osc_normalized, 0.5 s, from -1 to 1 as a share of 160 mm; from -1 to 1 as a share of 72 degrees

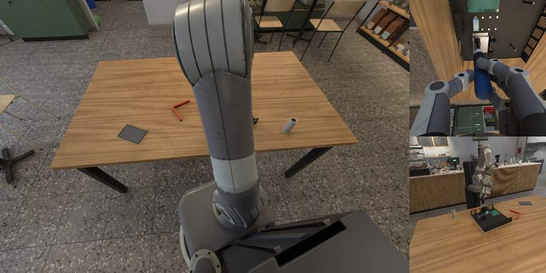R 514 -267 239, 1 -35 -94, 97 -24 9, 25, tips 0 -17 175, 30 5 173, 0 31 180, -30 6 174. Base. Head -22 57. Camera 5 131 781, 51 -20 -84, -37 -93 0

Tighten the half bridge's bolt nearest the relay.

[-0.005, 0.001, -0.005, 0.000, 0.000, 0.000, 0.86, 0.000, 0.000, 0.000, 0.000, 0.000, 0.000, 0.000, 0.000, 0.000, 0.000, 0.000, 0.000, 0.000, 0.000, 0.000, 0.000, 0.000]
